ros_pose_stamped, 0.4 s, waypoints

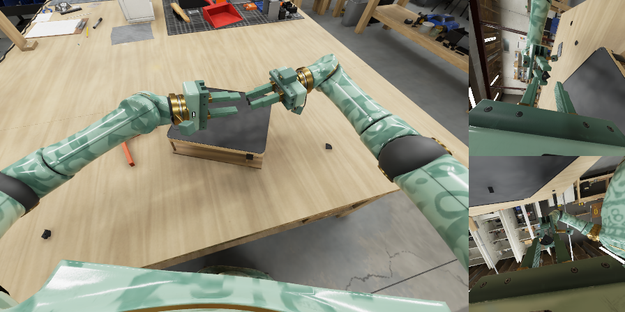R 550 -5 966, -43 89 -14, -90 -43 -1, 27. L 530 42 968, 42 -89 -18, -7 16 -98, 32. Base. Camera 170 7 1280, 54 5 -84, 9 -100 0
right_pose: {position: {x: 0.5504, y: -0.0054, z: 0.9663}, orientation: {x: -0.641, y: 0.400, z: 0.552, w: 0.353}}
right_gripper: {position: 0.0265}
left_pose: {position: {x: 0.5299, y: 0.0419, z: 0.9679}, orientation: {x: -0.167, y: 0.749, z: -0.625, w: 0.143}}
left_gripper: {position: 0.0325}
base: {forward: 0.0000, left: 0.0000, turn_left: 0.000}

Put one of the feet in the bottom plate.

right_pose: {position: {x: 0.5505, y: -0.0056, z: 0.9663}, orientation: {x: -0.641, y: 0.400, z: 0.552, w: 0.353}}
right_gripper: {position: 0.0240}
left_pose: {position: {x: 0.5446, y: 0.0081, z: 0.9629}, orientation: {x: -0.174, y: 0.751, z: -0.619, w: 0.149}}
